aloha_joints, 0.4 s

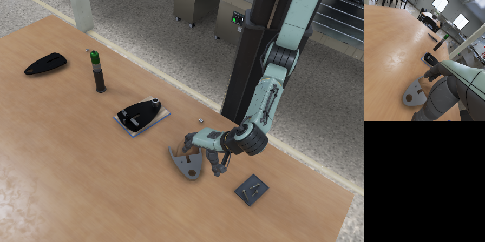R joints 17 6 86 -36 -103 105, 426 -232 142, -1 0 -100, -60 -80 0, 115, tips 19 -13 147, 31 125 149, 8 126 150, -13 48 80. Torso joints 844. Base. Camera 973 -292 998, -63 -3 -77, -13 99 7
[0.293, 0.106, 1.493, -0.622, -1.797, 1.835, 1.00, 0.019, -0.013, 0.147, 0.031, 0.125, 0.149, 0.008, 0.126, 0.150, -0.013, 0.048, 0.080, 0.844, 0.000, 0.000, 0.000]

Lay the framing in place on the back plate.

[0.377, 0.180, 1.282, -0.550, -1.801, 2.090, 1.00, 0.019, -0.013, 0.148, 0.030, 0.125, 0.149, 0.008, 0.126, 0.150, -0.013, 0.049, 0.080, 0.844, 0.000, 0.000, 0.000]
